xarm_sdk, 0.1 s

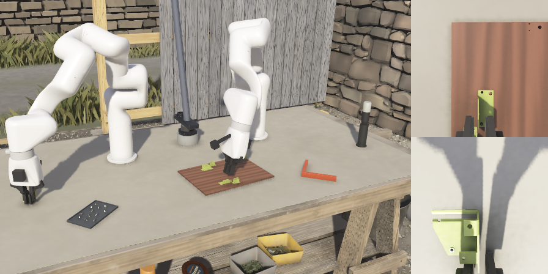R 311 -722 29, 0 0 -100, 47 88 0, 10. L 466 -28 71, 3 -27 -96, -100 -8 -1, 10. Camera 1772 -748 765, -84 40 -36, 43 91 1
right.set_servo_cartesian([310.8, -721.5, 28.7, 179.8, 0.1, 151.8])
right.set_gripper_position(95)
left.set_servo_cartesian([465.9, -27.9, 71.3, -179.6, -15.7, -85.3])
left.set_gripper_position(95)

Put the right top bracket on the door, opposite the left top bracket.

right.set_servo_cartesian([310.7, -721.9, 28.4, 179.9, 0.2, 151.8])
right.set_gripper_position(0)
left.set_servo_cartesian([465.8, -26.2, 84.5, -179.7, -15.6, -85.3])
